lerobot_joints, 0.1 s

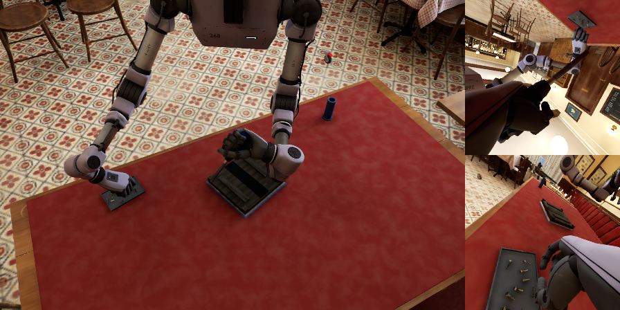R joints 21 25 63 57 -101 -112, 428 -390 49, 0 0 -100, -22 98 0, 5, tips 16 32 108, 22 60 109, 5 43 74, -11 40 66, -27 38 60. L joints 10 -5 83 -77 89 -25, 471 0 398, 51 -67 53, 71 68 17, 0, tips 35 -63 104, 21 -37 68, 5 -37 68, -11 -32 65, -25 -30 62. Torso joints 546. Base. Camera 1161 96 1205, -63 -6 -77, -9 100 0
{"right_j1.pos": 21.2, "right_j2.pos": 24.7, "right_j3.pos": 62.5, "right_j4.pos": 57.0, "right_j5.pos": -101.1, "right_j6.pos": -111.6, "right_grip.pos": 5, "right_thumb_x.pos": 15.5, "right_thumb_y.pos": 32.0, "right_thumb_z.pos": 107.9, "right_index_x.pos": 22.1, "right_index_y.pos": 60.4, "right_index_z.pos": 109.3, "right_middle_x.pos": 5.0, "right_middle_y.pos": 43.4, "right_middle_z.pos": 74.1, "right_ring_x.pos": -11.3, "right_ring_y.pos": 40.2, "right_ring_z.pos": 66.1, "right_little_x.pos": -27.1, "right_little_y.pos": 37.8, "right_little_z.pos": 59.7, "left_j1.pos": 10.3, "left_j2.pos": -5.1, "left_j3.pos": 83.3, "left_j4.pos": -76.8, "left_j5.pos": 89.2, "left_j6.pos": -25.5, "left_grip.pos": 0, "left_thumb_x.pos": 34.7, "left_thumb_y.pos": -62.8, "left_thumb_z.pos": 103.7, "left_index_x.pos": 21.1, "left_index_y.pos": -37.3, "left_index_z.pos": 67.7, "left_middle_x.pos": 5.0, "left_middle_y.pos": -36.7, "left_middle_z.pos": 68.3, "left_ring_x.pos": -10.6, "left_ring_y.pos": -32.2, "left_ring_z.pos": 64.6, "left_little_x.pos": -25.3, "left_little_y.pos": -29.7, "left_little_z.pos": 62.0, "t1.pos": 546.4, "forward.pos": 0.0, "left.pos": 0.0, "turn_left.pos": 0.0}

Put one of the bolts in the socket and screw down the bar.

{"right_j1.pos": 22.0, "right_j2.pos": 23.8, "right_j3.pos": 59.5, "right_j4.pos": 55.5, "right_j5.pos": -99.5, "right_j6.pos": -113.6, "right_grip.pos": 5, "right_thumb_x.pos": 15.6, "right_thumb_y.pos": 32.0, "right_thumb_z.pos": 107.9, "right_index_x.pos": 22.3, "right_index_y.pos": 60.6, "right_index_z.pos": 109.3, "right_middle_x.pos": 5.0, "right_middle_y.pos": 43.4, "right_middle_z.pos": 74.2, "right_ring_x.pos": -11.4, "right_ring_y.pos": 40.2, "right_ring_z.pos": 66.2, "right_little_x.pos": -27.1, "right_little_y.pos": 37.8, "right_little_z.pos": 59.8, "left_j1.pos": 10.3, "left_j2.pos": -5.1, "left_j3.pos": 83.4, "left_j4.pos": -76.9, "left_j5.pos": 89.2, "left_j6.pos": -25.2, "left_grip.pos": 0, "left_thumb_x.pos": 34.7, "left_thumb_y.pos": -65.3, "left_thumb_z.pos": 101.9, "left_index_x.pos": 22.1, "left_index_y.pos": -45.2, "left_index_z.pos": 58.6, "left_middle_x.pos": 5.0, "left_middle_y.pos": -44.8, "left_middle_z.pos": 55.5, "left_ring_x.pos": -11.6, "left_ring_y.pos": -40.2, "left_ring_z.pos": 50.7, "left_little_x.pos": -27.6, "left_little_y.pos": -39.9, "left_little_z.pos": 44.9, "t1.pos": 546.6, "forward.pos": -0.3, "left.pos": 0.0, "turn_left.pos": 0.0}
